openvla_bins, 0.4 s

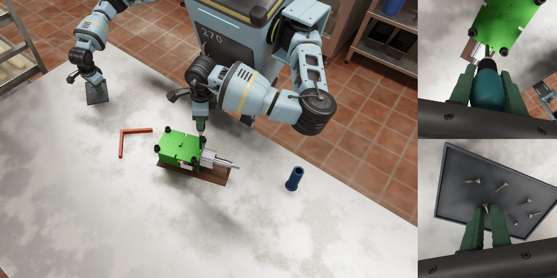R -501 -224 1452, 6 51 86, -77 -52 36, 12. L -27 -56 1016, -3 59 81, 1 -81 59, 34. Base. Camera 1074, 2 -58 -81

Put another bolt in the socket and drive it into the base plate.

128 130 129 128 128 128 27 128 129 130 128 128 128 1 128 128 128
